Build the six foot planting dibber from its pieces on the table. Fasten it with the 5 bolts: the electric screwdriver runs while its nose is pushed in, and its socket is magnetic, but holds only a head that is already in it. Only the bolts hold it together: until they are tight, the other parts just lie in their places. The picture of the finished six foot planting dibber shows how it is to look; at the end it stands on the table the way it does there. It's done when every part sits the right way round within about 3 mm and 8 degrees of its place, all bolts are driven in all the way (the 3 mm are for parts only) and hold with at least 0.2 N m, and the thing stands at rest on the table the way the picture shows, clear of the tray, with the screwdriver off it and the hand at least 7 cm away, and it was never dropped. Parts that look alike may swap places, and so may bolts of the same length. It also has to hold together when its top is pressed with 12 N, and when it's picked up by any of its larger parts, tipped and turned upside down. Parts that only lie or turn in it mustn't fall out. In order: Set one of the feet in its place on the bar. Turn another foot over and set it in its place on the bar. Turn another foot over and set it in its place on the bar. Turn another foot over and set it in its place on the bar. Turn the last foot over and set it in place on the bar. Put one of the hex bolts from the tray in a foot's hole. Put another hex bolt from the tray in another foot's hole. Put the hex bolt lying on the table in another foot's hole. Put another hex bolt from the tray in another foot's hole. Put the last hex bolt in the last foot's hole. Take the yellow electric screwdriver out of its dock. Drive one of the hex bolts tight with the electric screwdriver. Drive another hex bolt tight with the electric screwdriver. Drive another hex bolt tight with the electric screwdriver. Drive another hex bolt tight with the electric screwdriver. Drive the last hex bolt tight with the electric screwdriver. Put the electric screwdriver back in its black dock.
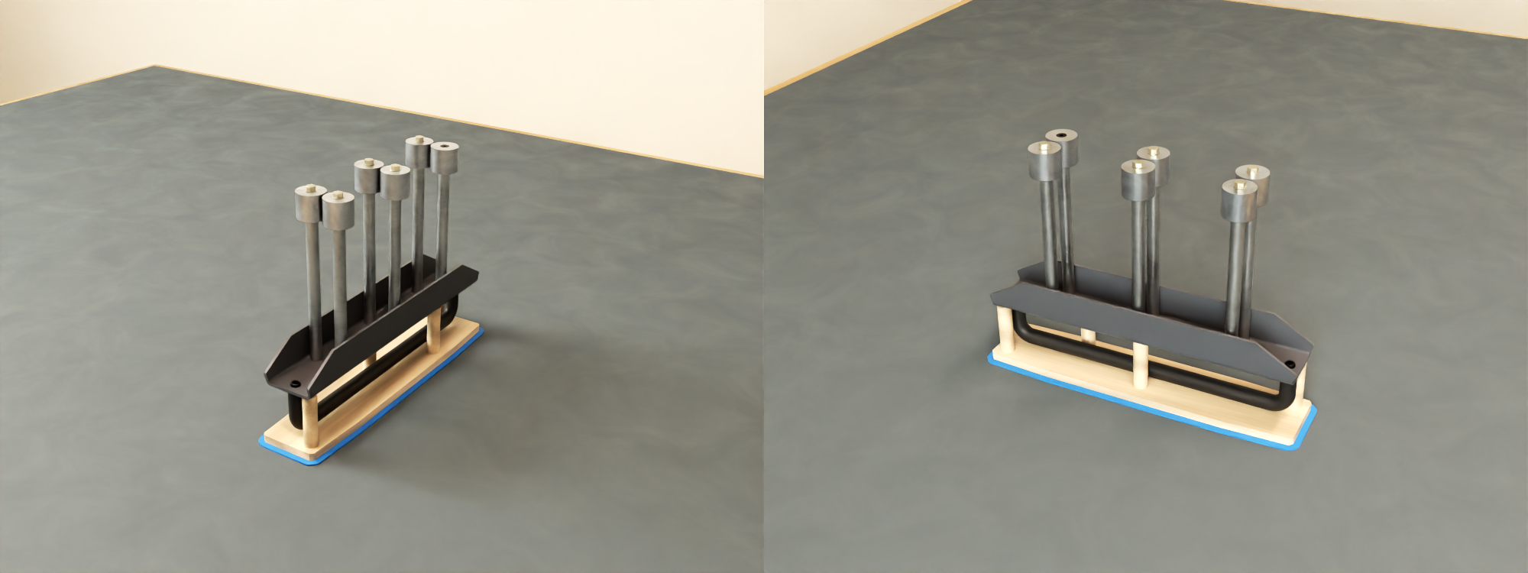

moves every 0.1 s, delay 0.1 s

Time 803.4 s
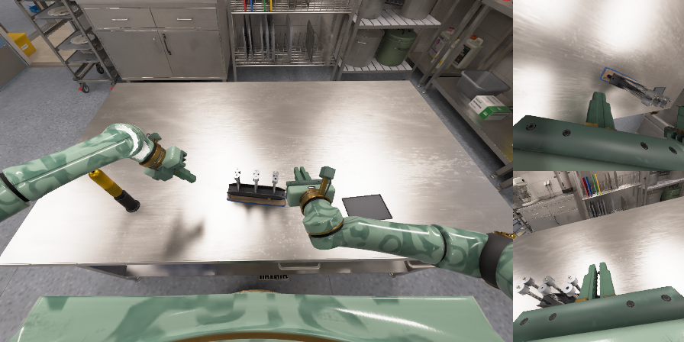C554 R523621337490529595600502509006e601596269 L452636336550587506586450509000e384572275 E500555

R446491498517497504500e456520507
R451497498516497504500
R459503498514498503500
R470508497511498502500
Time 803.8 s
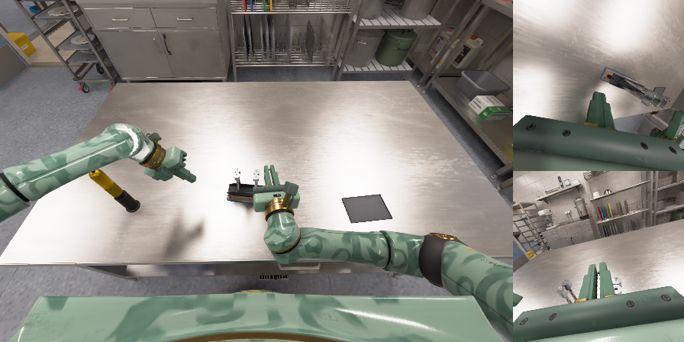C554 R503620336487507599599504513006e583603271 L452636336550587506586450509000e384572275 E500555

R481509498509498501500e481504503
R491508499505498501500
R497506500502499501500
R500504500
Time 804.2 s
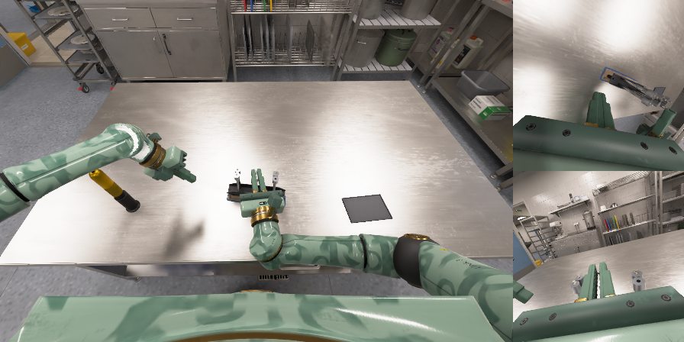C554 R500623336485500599599505515006e577605271 L452636336550587506586450509000e384572275 E500555

hold
hold
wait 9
R500500500501500500500
hold
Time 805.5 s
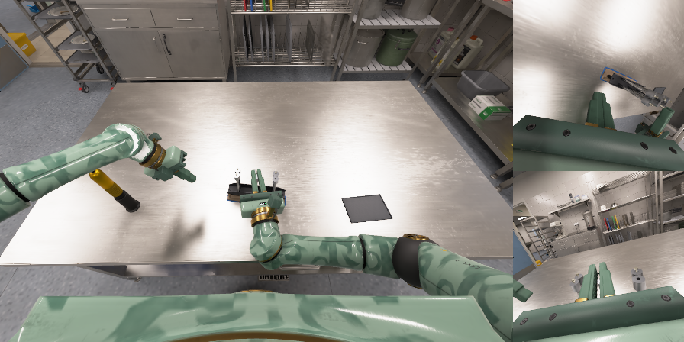C554 R500624336485500599599505515006e577605271 L452636336550587506586450509000e384572275 E500555

hold
hold
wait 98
R500501499502500500500
R501502499503500500500
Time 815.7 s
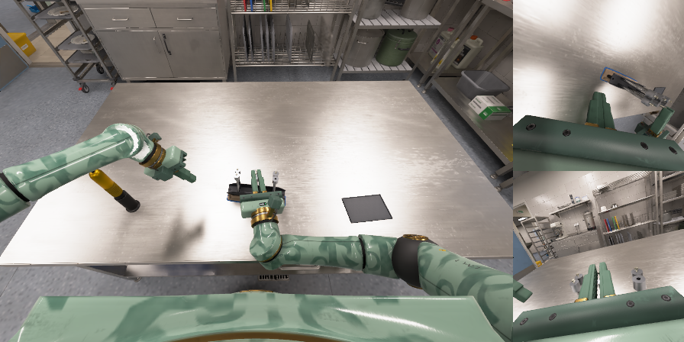C554 R500624336485499599599505515006e577605271 L452636336550587506586450509000e384572275 E500555

R501502499503500500500
R501502499502500500500
R500502499
R501503500
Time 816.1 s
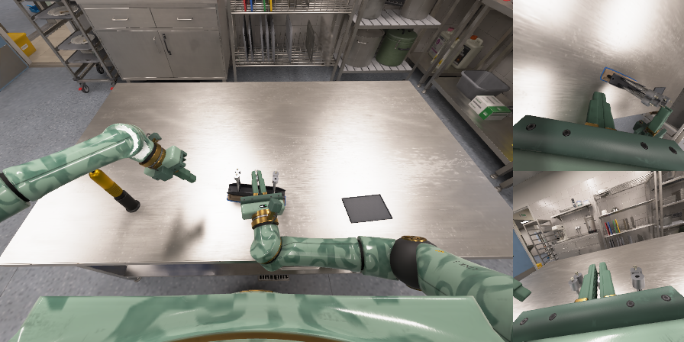C554 R500625336485495599599504515006e576605271 L452636336550587506586450509000e384572275 E500555

hold
R501500500
hold
hold
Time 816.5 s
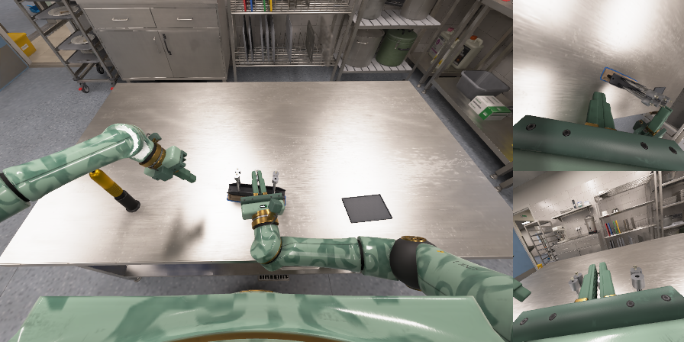C554 R500625336485496599599504516006e577605271 L452636336550587506586450509000e384572275 E500555

hold
hold
hold
hold
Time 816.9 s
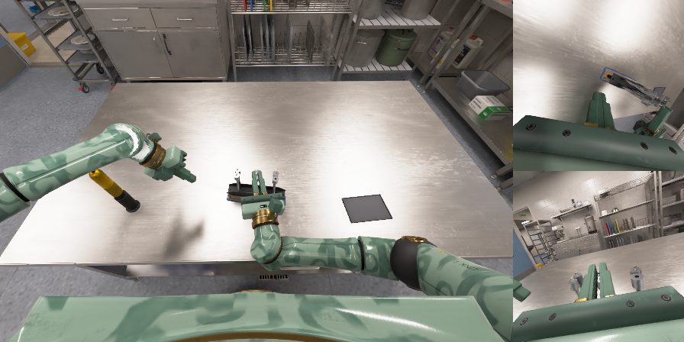C554 R500625336485496599599504515006e577605271 L452636336550587506586450509000e384572275 E500555

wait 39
R500499499
hold
R499500499
hold
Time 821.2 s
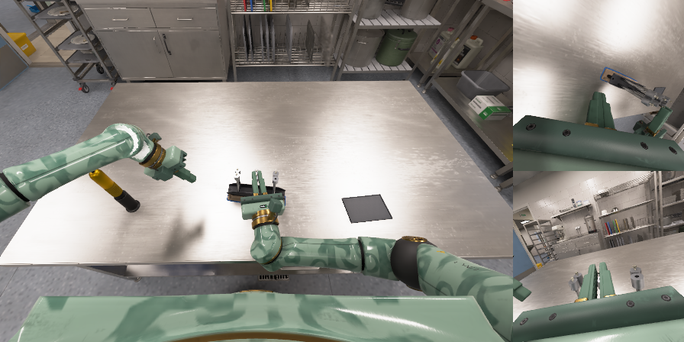C554 R500625336485496599599504515006e577605270 L452636336550587506586450509000e384572275 E500555

R500501499
hold
R501501499
R500502499
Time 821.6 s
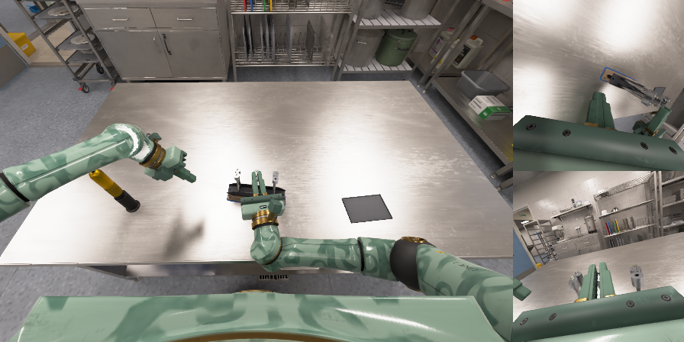C554 R500625336485496599599504515006e577605270 L452636336550587506586450509000e384572275 E500555

R500502500
R500501500
R500501500
hold
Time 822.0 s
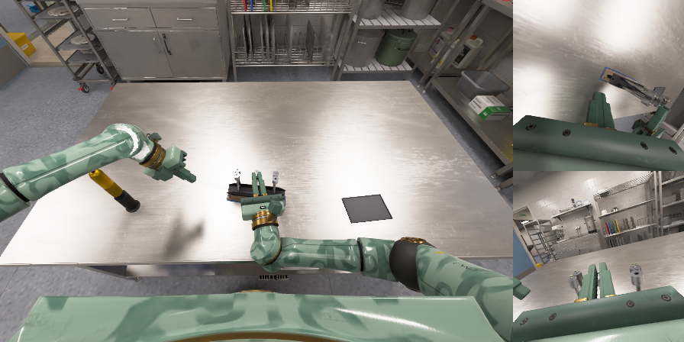C554 R500626336485496599599504515006e576606270 L452636336550587506586450509000e384572275 E500555

hold
hold
hold
hold
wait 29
